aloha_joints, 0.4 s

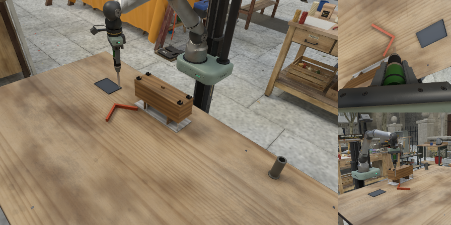R joints 9 36 15 66 -9 80 26, 649 -5 1045, -1 0 -100, -37 -93 0, 33. Torso joints 459. Base. Camera 1249 896 1620, -57 -51 -65, -70 71 6
[0.155, 0.623, 0.256, 1.146, -0.149, 1.394, 0.455, 0.30, 0.459, 0.000, 0.000, 0.000]

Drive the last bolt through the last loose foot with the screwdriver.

[0.068, 0.510, 0.295, 1.183, -0.136, 1.478, 0.489, 0.21, 0.459, 0.000, 0.000, 0.000]
